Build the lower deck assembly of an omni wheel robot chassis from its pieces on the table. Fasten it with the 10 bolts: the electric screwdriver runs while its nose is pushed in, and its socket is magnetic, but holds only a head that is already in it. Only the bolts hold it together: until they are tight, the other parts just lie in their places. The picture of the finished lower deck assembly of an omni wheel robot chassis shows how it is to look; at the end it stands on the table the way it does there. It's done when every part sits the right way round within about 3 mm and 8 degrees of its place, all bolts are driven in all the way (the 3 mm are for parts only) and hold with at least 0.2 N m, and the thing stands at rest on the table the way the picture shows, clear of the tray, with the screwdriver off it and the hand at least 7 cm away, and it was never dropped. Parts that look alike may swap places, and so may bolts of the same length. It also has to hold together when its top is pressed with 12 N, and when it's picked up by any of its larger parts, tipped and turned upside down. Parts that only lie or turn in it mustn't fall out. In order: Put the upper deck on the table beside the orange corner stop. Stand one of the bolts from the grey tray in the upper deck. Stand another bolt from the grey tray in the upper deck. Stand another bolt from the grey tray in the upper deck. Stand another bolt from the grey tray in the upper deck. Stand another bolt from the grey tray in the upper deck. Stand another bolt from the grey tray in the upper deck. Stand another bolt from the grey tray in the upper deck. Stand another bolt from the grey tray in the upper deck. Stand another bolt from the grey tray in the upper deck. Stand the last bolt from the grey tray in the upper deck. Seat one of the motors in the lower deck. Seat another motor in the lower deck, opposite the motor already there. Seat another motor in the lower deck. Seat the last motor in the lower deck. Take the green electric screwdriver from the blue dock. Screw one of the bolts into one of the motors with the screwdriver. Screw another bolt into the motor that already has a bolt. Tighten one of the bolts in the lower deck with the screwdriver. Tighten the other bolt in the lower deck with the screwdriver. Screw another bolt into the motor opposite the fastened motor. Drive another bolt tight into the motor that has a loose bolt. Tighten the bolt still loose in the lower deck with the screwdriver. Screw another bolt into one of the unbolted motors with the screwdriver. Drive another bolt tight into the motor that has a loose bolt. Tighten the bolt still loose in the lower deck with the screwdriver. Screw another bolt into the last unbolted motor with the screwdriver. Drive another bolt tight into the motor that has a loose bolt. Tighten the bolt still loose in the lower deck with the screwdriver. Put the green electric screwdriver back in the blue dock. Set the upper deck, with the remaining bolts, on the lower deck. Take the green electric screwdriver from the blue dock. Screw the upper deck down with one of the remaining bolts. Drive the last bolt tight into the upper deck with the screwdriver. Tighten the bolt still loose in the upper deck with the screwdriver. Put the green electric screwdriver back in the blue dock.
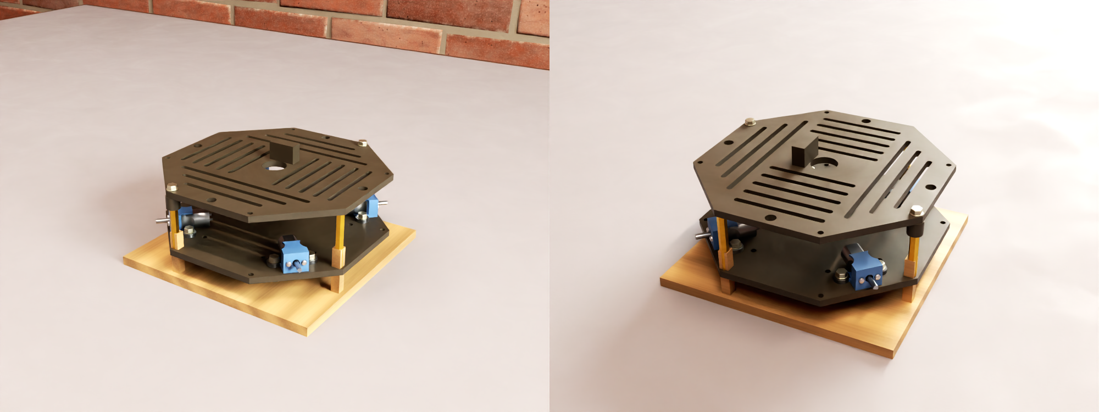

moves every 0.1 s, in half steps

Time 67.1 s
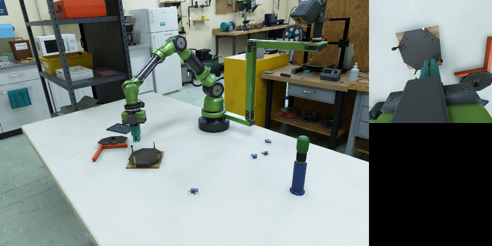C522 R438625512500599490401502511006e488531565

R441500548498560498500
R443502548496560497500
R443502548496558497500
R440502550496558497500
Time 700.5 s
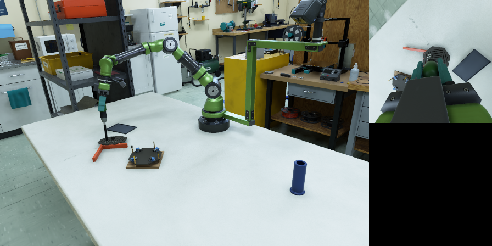C522 R391602554476594477470515594037e478535589

hold
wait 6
R500498498
R500496488
R502494472
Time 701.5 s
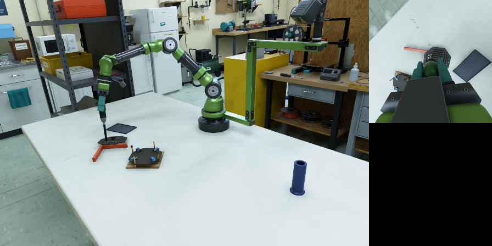C522 R391601552476594477469515594037e478535589

R502496470
R501498482
hold
hold
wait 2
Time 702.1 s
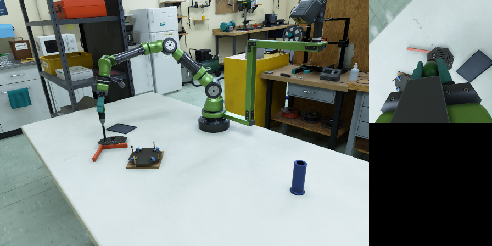C522 R391601549476594477469515594037e477535587

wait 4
R500502500
R500510498
R500516498
hold
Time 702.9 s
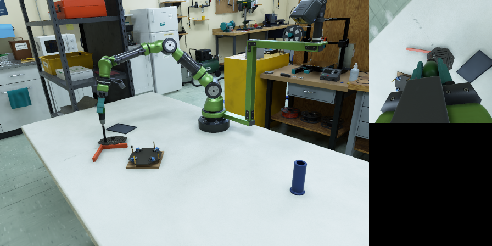C522 R391602549476594477469515594037e477535587

hold
R502508498
hold
hold
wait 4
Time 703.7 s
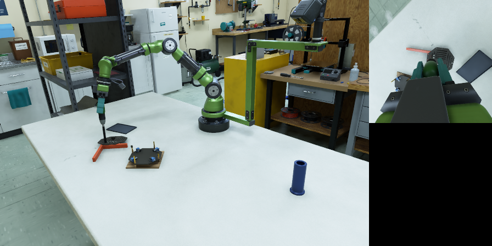C522 R391602549476594477469515594037e477535587

R500502500
R500486502
R501470504e508494489
R499464504
